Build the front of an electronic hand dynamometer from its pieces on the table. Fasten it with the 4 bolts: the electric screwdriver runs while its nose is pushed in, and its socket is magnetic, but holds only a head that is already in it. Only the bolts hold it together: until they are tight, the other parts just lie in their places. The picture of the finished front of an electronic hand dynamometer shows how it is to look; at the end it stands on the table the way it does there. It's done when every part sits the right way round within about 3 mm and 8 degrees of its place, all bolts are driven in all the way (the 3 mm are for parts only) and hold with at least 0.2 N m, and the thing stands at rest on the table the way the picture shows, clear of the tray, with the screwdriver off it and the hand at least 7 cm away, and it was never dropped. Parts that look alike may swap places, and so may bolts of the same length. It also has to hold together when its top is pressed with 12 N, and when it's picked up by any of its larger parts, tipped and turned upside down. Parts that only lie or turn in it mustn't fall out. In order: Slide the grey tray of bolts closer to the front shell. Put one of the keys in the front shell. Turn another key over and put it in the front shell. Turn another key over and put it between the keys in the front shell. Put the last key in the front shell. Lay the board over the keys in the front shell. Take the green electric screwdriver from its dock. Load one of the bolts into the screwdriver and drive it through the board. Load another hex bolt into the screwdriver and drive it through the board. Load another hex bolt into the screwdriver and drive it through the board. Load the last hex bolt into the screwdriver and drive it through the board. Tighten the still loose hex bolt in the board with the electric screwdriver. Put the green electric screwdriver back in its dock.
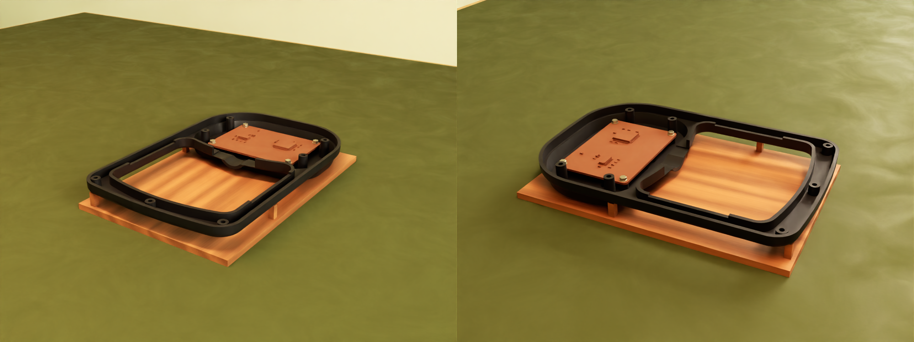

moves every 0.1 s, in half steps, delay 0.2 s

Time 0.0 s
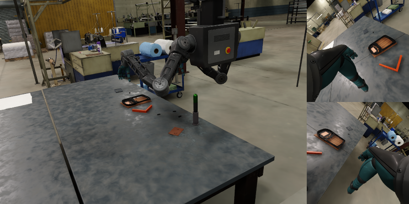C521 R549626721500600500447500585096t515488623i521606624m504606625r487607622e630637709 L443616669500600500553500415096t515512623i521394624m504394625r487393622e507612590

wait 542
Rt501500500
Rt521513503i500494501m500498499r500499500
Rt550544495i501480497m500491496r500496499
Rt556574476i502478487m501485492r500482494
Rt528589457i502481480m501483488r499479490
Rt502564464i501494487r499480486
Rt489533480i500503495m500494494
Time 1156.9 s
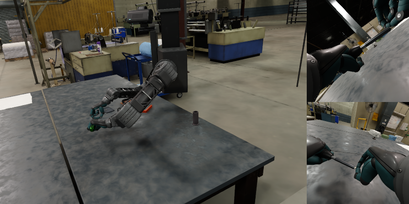C521 R390671613488591462402482488000t518539606i519552608m507545563r490543556e478651703 L387676576432571485573569495000t535436603i520462568m505463567r491466561e465618504

R502500500 Li501491489
hold
R500498500
R500498500
Lm500490492r499493493
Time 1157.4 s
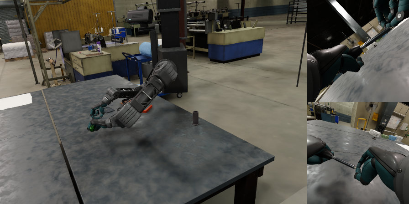C521 R391671613488591462402482488000t518539606i519552608m507545563r490543556e478651703 L387676576432571485573569495000t535436603i520462568m505463567r491466561e465618504

R498498500
hold
R498502498
Rt501505497
R500504498
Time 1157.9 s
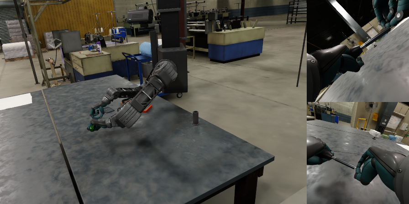C521 R391671613488591462402482488000t518539606i519552608m507545563r490543556e478651703 L387676576432571485573569495000t535436603i520462568m505463567r490466561e465618504

R502502500
R502502500
R502500500
hold
R500498500
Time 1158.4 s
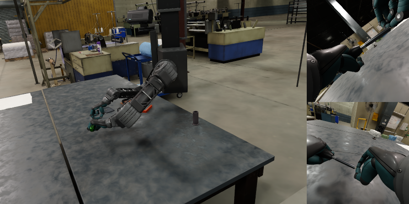C521 R391671613488591462402482488000t518539606i519552608m507545563r490543556e479651703 L387676576432571485573569495000t535436603i520462568m505463567r490466561e465618504

L500498500502498498500
hold
R498500500502498490500
R496502498503496478500 Lm501491492
R496500498501498488500 Li500491489
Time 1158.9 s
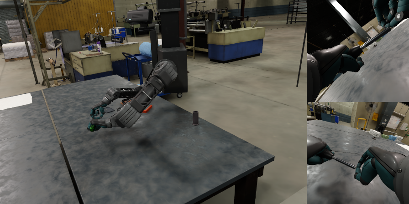C521 R391671613488591462402482488000t518539606i519552608m507545563r490543556e479651703 L387676576432572485573568496000t535436603i520462568m505463567r490466561e464618504

R500500498497502512500
R506502500497504528500
R506502500496504532500 Li501491489
R500500498499502516500
R496500498500498490500 Lm500491491
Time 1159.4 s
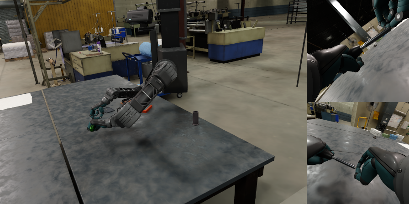C521 R391671613487591462403481488000t518539606i519552608m507545563r490543556e479652702 L387676576432572485573568496000t535436603i520462568m506463567r490466561e464618504

R496498498501498482500 Lr500493493
hold
R502502500 Lm499490492
R502502502
hold
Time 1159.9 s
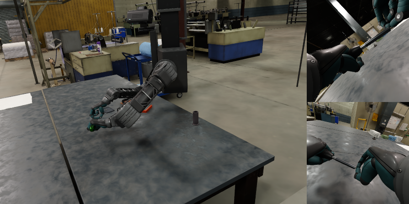C521 R390671613487591461402481488000t518539606i519552608m507545563r490543556e479652702 L386676576432572485573568496000t535436603i520462567m506463567r491466561e464618504

hold
Rt501505498
hold
hold
hold
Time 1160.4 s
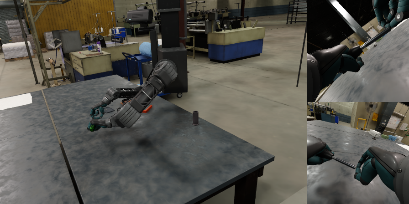C521 R391671613487591461402481488000t518539606i519552608m507545563r490543556e479652702 L387676576432572485573568496000t535436603i520462568m505463567r491466561e464618504

Li502491490
Lm500490492
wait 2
Rt500503498i500497498
Rt500501500i500499500
Rt500498500i500502500 Lr499493493
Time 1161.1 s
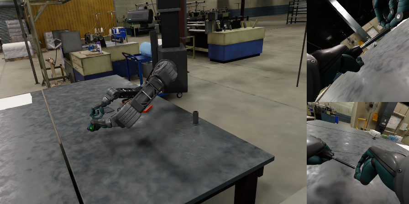C521 R391671613487591461402481488000t518540606i519552608m507545563r490543556e479652702 L387676576432572485573568496000t535436603i520462568m505463567r491466561e464618504

Rt500496500i500504500
Rt500494500i499507500m500500501r500499501 Li501491489
Rt499497500i499506500m500499505r500498505
Rm500500506
Ri500501500m499500506r500499505 L500498500500500500500
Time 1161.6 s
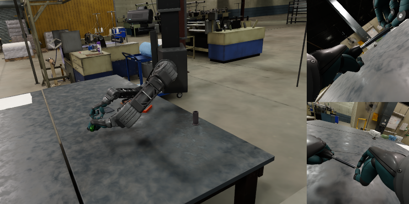C521 R391671613487591461402481488001t518535606i519557608m507545564r490543556e479652702 L387676576432572485573568496000t535436603i520462568m505463567r491466561e464618504

Rm499500505r500499505
Rm500499504r500499505
Rm500499503 Lm501491492
hold
Rm500500501
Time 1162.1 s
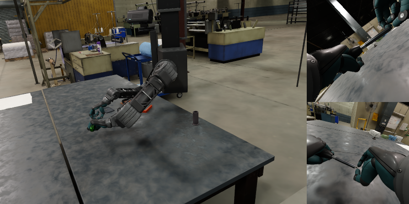C521 R391671613487591461402481488002t517535607i518560608m506544573r490540565e479652702 L387676576432572485573569496000t535436603i520462568m506463567r491466561e465618504

Rm500500501
Li500491489
Lm499491491
hold
hold
hold
hold
Lm500490492
Li501491489
hold
hold
hold
Li502491490
hold
hold
hold
hold
hold
hold
hold
Li501491489
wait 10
Li500491489r500492494
hold
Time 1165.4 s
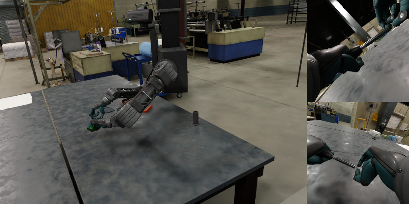C521 R391671613487591461402481488002t517535607i518560608m506543574r490540566e479652702 L387676576432572485573569496000t535436603i520462568m505463567r490466561e465618504

hold
hold
Li501491489
hold
hold
Lr499493493
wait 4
Li502491489
hold
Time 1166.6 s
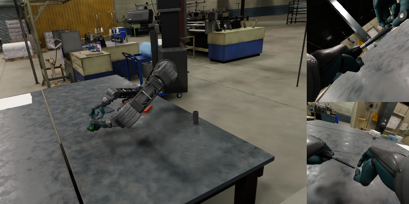C521 R391671613487591461402481488002t517535607i518560608m506543574r490540566e479652702 L387676576432572485573569496000t535436603i520462568m505463567r490466561e465618504

hold
Lr500493493
hold
hold
hold
Li501491489
hold
hold
Lr499493493
hold
hold
hold
hold
hold
hold
hold
hold
hold
Li500491489
hold
hold
Li501491489
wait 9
Li502491489
Lm501491491
hold
hold
